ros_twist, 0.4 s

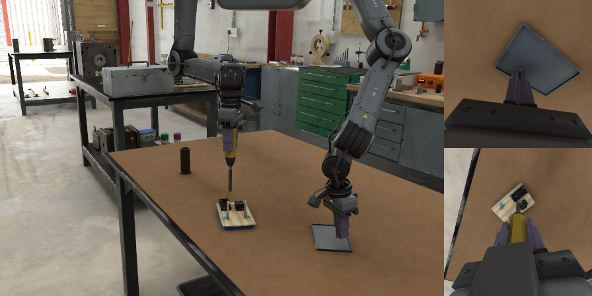R 261 -15 227, -1 0 -100, -100 -1 1, 32. L 331 342 36, -11 14 -98, -77 -64 -1, 2. Base. Camera 1417 395 594, -89 -34 -29, -36 93 1

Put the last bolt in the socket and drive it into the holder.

right_twist: {linear: {x: -0.016, y: 0.065, z: 0.022}, angular: {x: 0.01, y: 0.03, z: 0.00}}
right_gripper: {position: 0.000}
left_twist: {linear: {x: -0.063, y: -0.164, z: 0.021}, angular: {x: -0.61, y: -0.58, z: 0.04}}
left_gripper: {position: 0.000}
cmd_vel: {linear: {x: 0.000, y: 0.000}, angular: {z: 0.000}}
